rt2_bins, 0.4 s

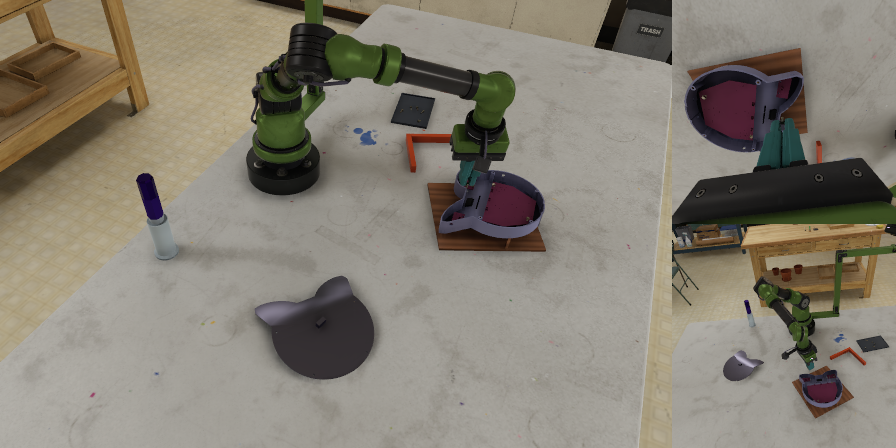R 417 20 129, -8 16 -98, -89 -45 0, 6. Camera 542 -841 811, -31 64 -70, 90 44 1

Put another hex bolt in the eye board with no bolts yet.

0 132 112 98 131 125 143 246
